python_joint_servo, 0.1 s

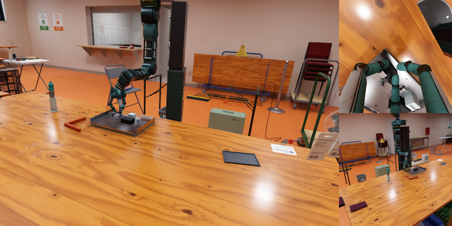R joints -75 -5 99 -38 -81 -107, 218 263 35, 0 0 -100, -100 -7 0, 26, tips 0 -25 152, 11 7 148, -23 13 152. Torso joints 753. Base. Camera -261 1491 494, 11 -94 -34, -99 -14 5
arm.servo_j([-1.314, -0.094, 1.727, -0.664, -1.411, -1.861])
arm.gripper.move(0.026)
arm.move_thumb(0.000, -0.025, 0.152)
arm.move_index(0.011, 0.007, 0.148)
arm.move_middle(-0.023, 0.013, 0.152)
torso.move(0.753)
base.move(0.000, 0.000, 0.000)

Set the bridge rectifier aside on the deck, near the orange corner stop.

arm.servo_j([-1.318, -0.097, 1.737, -0.663, -1.421, -1.863])
arm.gripper.move(0.012)
arm.move_thumb(0.000, -0.017, 0.150)
arm.move_index(0.011, 0.006, 0.148)
arm.move_middle(-0.010, 0.008, 0.147)
